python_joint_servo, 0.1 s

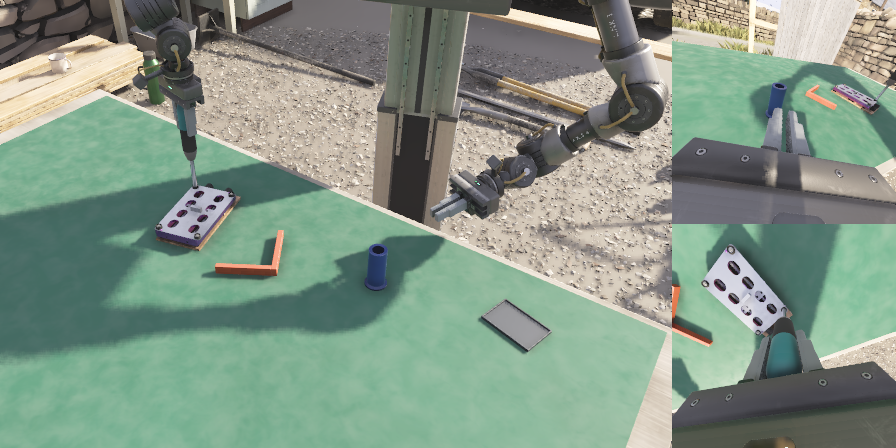R joints 40 83 -80 121 -57 -24 -28, 264 -488 201, 0 0 -100, -53 -85 0, 33. L joints 16 36 -109 89 58 7 -144, 323 107 121, 70 -70 -17, -71 -71 0, 7. Torso joints 939. Base. Camera 1385 147 926, -76 -19 -63, -25 97 2
right.servo_j([0.694, 1.446, -1.392, 2.104, -0.993, -0.416, -0.486])
right.gripper.move(0.033)
left.servo_j([0.282, 0.623, -1.904, 1.552, 1.012, 0.123, -2.511])
left.gripper.move(0.007)
torso.move(0.939)
base.move(0.000, 0.000, 0.000)

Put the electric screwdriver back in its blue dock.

right.servo_j([0.713, 1.468, -1.375, 2.146, -1.031, -0.411, -0.453])
right.gripper.move(0.000)
left.servo_j([0.281, 0.624, -1.904, 1.551, 1.014, 0.127, -2.511])
left.gripper.move(0.009)
